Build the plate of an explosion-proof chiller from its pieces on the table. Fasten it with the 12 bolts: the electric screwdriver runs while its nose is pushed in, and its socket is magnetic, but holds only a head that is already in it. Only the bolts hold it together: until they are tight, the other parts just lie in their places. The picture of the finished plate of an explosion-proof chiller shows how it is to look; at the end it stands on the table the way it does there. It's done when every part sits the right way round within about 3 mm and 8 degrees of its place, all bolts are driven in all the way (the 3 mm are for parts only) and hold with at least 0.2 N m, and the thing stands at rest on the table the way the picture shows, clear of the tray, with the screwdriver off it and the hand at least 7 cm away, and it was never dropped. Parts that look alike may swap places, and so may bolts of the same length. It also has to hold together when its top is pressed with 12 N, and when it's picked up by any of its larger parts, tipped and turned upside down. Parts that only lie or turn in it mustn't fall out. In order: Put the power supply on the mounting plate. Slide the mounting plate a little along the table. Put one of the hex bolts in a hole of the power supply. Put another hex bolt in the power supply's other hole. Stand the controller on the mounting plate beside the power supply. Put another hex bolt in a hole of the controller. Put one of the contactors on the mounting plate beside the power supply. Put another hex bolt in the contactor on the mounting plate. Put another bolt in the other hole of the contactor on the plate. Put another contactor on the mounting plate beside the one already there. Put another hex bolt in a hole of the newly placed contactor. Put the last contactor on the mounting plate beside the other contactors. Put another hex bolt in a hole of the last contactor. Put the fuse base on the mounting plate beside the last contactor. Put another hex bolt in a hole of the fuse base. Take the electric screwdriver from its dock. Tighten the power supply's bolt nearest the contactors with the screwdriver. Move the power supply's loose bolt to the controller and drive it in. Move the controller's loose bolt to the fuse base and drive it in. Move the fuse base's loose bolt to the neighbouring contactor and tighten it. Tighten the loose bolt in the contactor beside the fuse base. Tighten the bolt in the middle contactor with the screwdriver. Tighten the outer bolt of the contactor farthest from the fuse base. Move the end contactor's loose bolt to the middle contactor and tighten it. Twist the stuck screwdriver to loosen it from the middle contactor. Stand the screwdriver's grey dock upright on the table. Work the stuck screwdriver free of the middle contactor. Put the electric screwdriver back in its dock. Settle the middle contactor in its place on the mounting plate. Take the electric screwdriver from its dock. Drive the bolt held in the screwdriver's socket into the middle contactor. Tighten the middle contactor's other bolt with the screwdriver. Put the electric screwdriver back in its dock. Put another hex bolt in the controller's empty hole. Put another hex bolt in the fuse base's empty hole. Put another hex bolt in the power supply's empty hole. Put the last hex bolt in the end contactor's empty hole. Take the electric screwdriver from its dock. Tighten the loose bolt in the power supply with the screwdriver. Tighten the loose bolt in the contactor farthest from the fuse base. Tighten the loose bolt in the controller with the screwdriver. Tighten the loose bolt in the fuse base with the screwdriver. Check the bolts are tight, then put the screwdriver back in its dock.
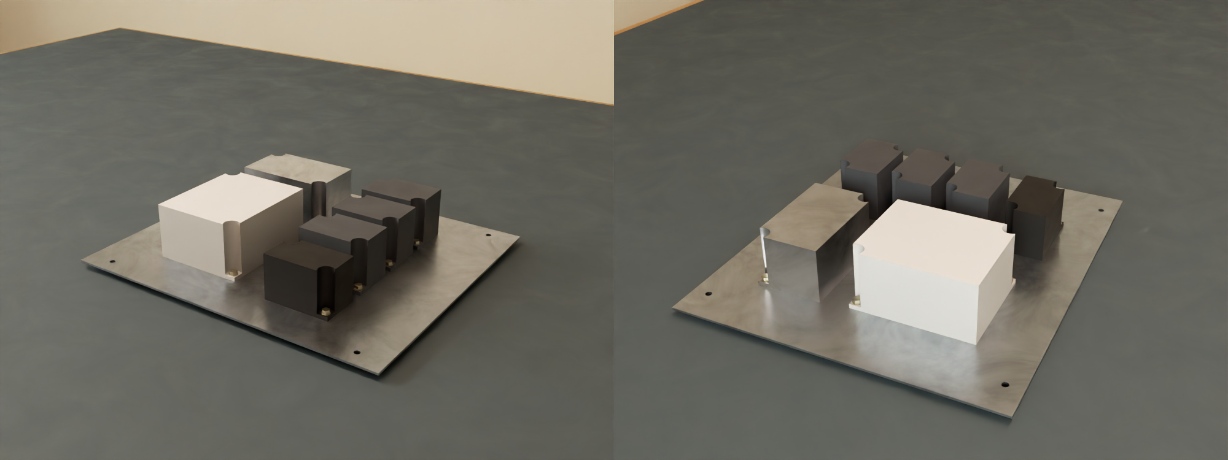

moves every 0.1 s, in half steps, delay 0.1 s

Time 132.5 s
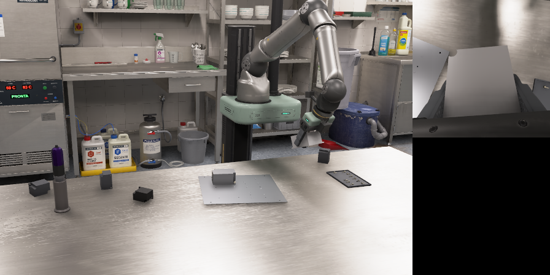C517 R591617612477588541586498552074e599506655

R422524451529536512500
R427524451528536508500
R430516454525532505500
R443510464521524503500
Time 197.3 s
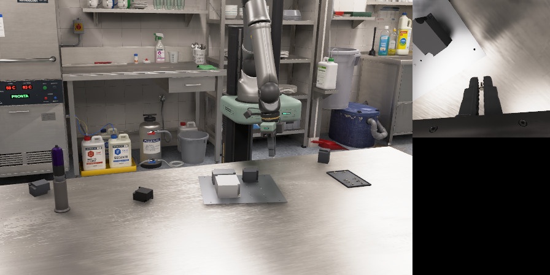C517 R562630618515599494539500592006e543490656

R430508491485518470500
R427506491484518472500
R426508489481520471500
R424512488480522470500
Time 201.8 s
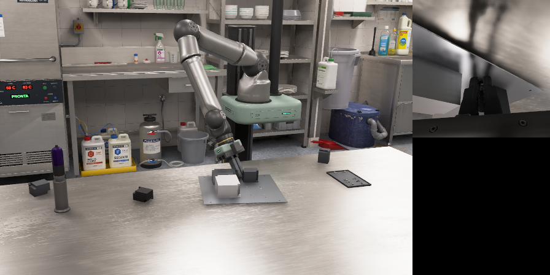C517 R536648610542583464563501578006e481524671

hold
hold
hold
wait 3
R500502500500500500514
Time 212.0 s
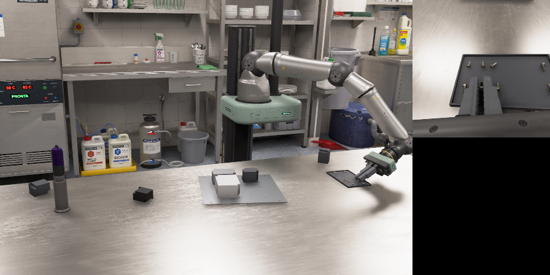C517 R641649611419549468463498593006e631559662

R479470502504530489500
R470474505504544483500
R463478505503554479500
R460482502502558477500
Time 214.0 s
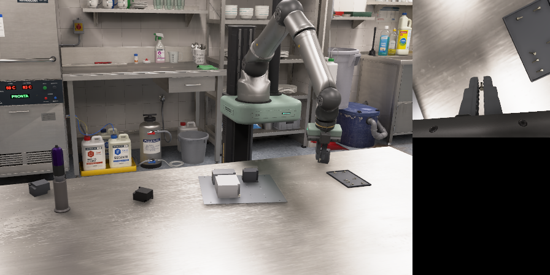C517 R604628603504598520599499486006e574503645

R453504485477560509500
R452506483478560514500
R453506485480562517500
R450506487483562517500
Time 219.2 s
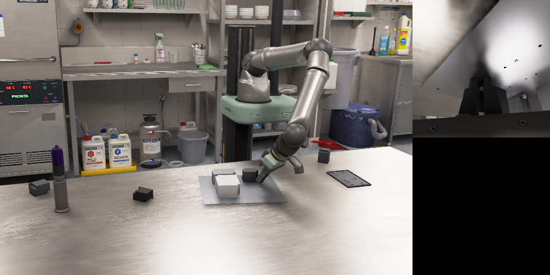C517 R548648600457583535438501421006e603538640

hold
hold
hold
hold
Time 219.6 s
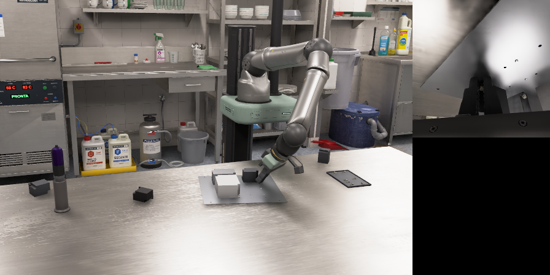C517 R548648600457583535438501421006e603538640

hold
hold
hold
hold
hold
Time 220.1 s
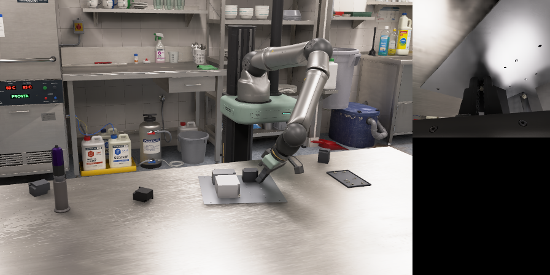C517 R548648600457583535438501421006e603538640

hold
hold
hold
hold
hold
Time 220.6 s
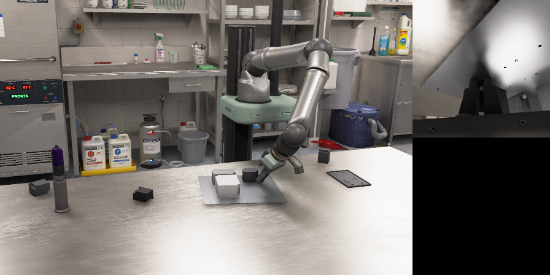C517 R548648600457583535438501421006e603538640

hold
hold
hold
hold
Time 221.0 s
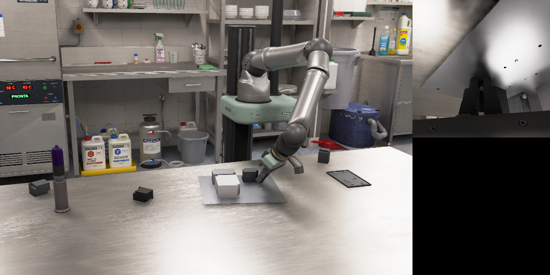C517 R548648600457583535438501421006e603538640

hold
hold
hold
hold
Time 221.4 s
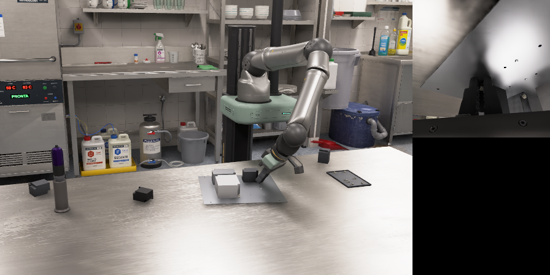C517 R548648600457583535438501421006e603538640

hold
hold
hold
hold
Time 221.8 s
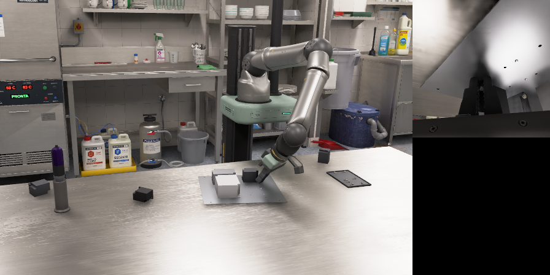C517 R548648600457583535438501421006e603538640

hold
hold
hold
hold
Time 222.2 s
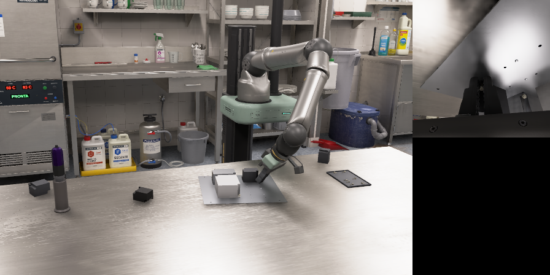C517 R548648600457583535438501421006e603538640

hold
hold
hold
hold
hold
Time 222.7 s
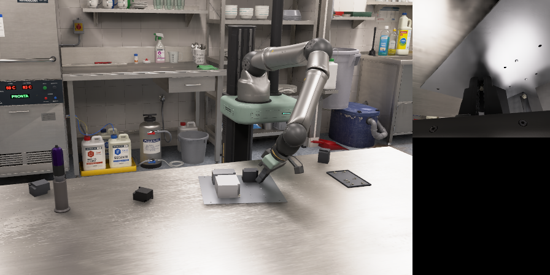C517 R548648600457583535438501421006e603538640

hold
hold
hold
hold
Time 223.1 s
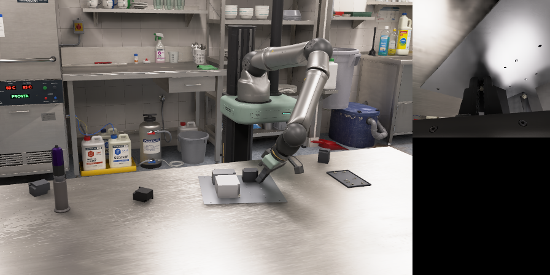C517 R548648600457583535438501421006e603538640

hold
R500502500500500500515
R500502500500500500503
hold
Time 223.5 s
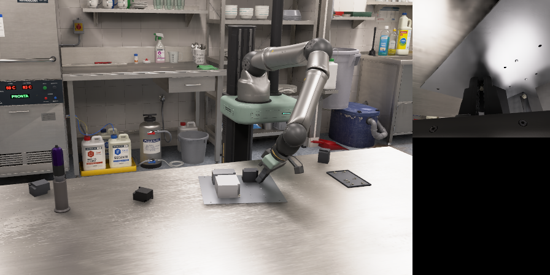C517 R548648600457583535438501421006e603538640

R502498499
R505496496
R509490492
R512480490
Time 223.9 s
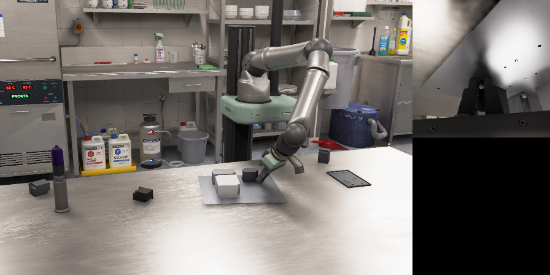C517 R548647599457583535438501421008e603537640

R514464488
R516450491
R523442499499500498500
R529440510497498497500
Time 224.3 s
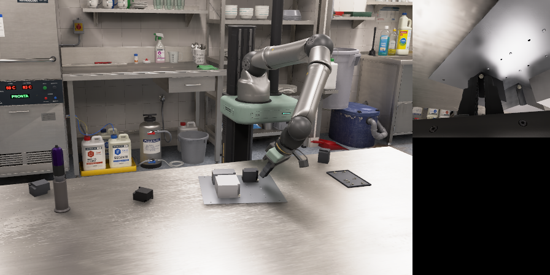C517 R551640597457583535438501421008e604533642

R540454529495496494500
R556470547492496491540
R570484561490494488540
R576492569490494485540
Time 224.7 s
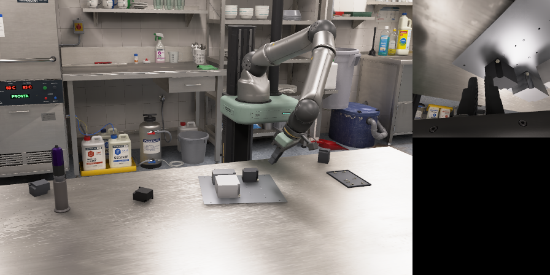C517 R560630603460587530440500420023e608520651

R576496575491494486540
R573496574491494486500
R575494573490494485500
R576494572490494485500
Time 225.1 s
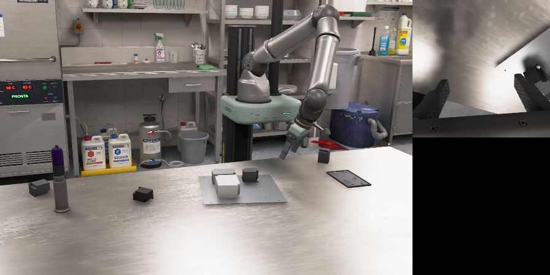C517 R577628619469593521444500417088e613507665

R576496572490494485500
R576496572491494484500
R576494572493494485500
R576494572493494485500
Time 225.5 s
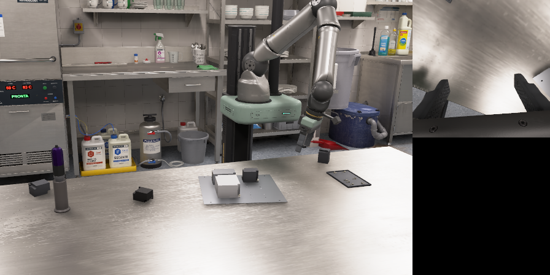C517 R594627635479597512449499414088e614496679

R576494572491494484500
R572494570491494484500
R570496564493494485500
R564498554494494487500
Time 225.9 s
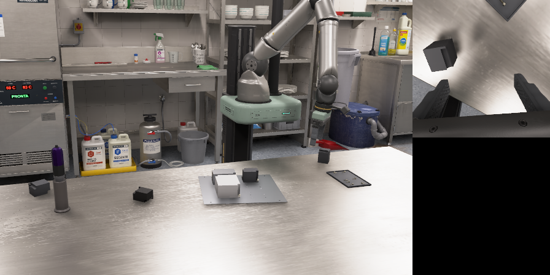C517 R611626651491599504453499412088e612488691

R546498539495496491500
R528496526498498494500
R513498512
R503500503
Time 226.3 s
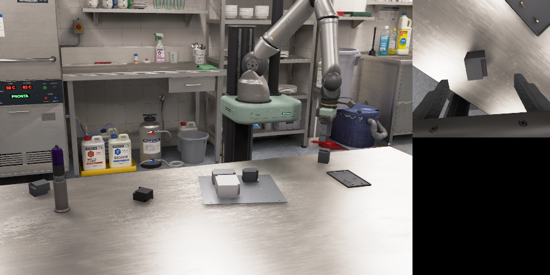C517 R622626660498600500455499410088e611485697

hold
hold
hold
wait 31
R500500500500500500483
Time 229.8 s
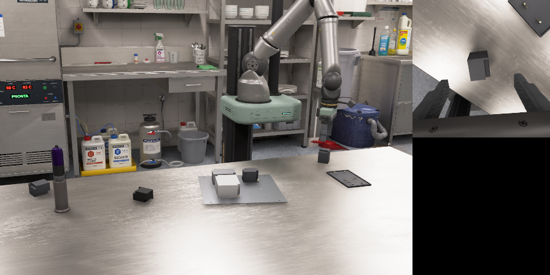C517 R622626661498600500455499410088e611485697

R504500502500494500500
R510500502500486500500
R518498506500472500500
R527498511500458500500
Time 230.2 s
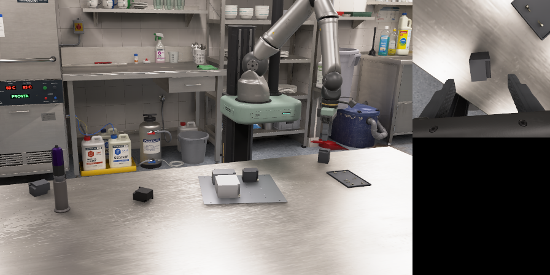C517 R623626661498600500460499408071e611485697

R536498512499446498500
R542498512500436500500
R542498512500434500500
R541498515500434500500
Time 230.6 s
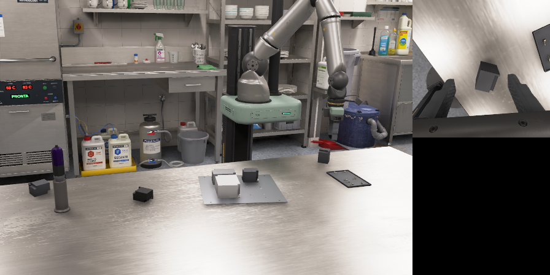C517 R632625663498600499500499400071e612486699

R541498515500434500500
R541500515500434500500
R541500515500434500500
R541500515502434499500e500504487
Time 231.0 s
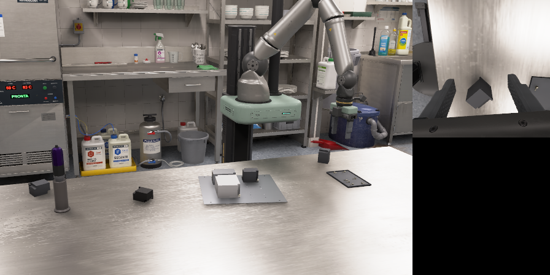C517 R642625666499600498550499413071e614487699

R541500515502434499500
R540498513500434500500
R541498515500434500500
R540498513500434500500
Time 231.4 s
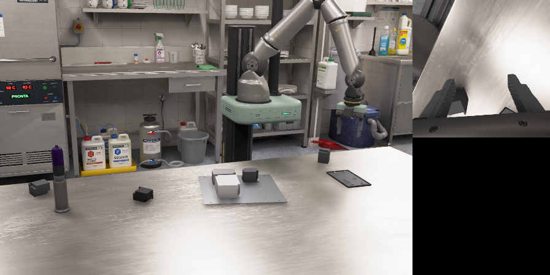C517 R652625669499600498586500449071e614488697

R540498513500434500500
R543498514500434500500
R543498514502434499500
R543498514502434499500
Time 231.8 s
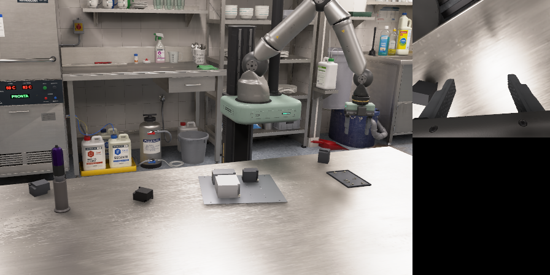C517 R663624673500600498600500499071e616490695

R541498515500434500500
R543500516500434500500
R541500515500434500500
R539500515500434500500
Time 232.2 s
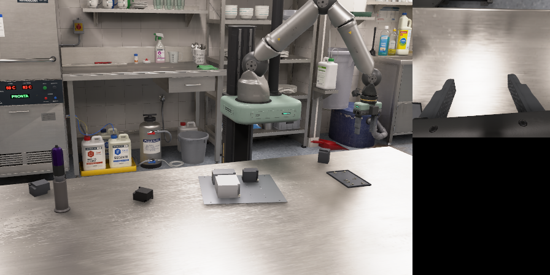C517 R674624678501600499584500555071e619494691

R537498513502438499500
R535498510502444499500
R526500506500456500500
R519500507499470498500
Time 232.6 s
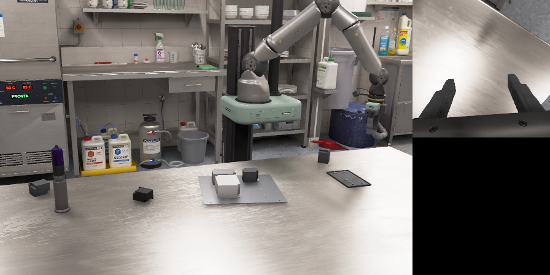C517 R681624681502600500555499584071e620497688

R510500505500484500500
hold
hold
hold
